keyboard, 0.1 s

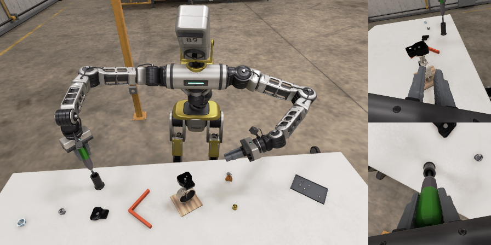R -449 706 616, 0 100 -1, -67 -1 -74, 30. L 161 706 589, -93 35 -13, 0 36 93, 16. Base. Camera 944, -2 65 76, 100 3 0

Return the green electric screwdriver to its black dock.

R> f11 x29
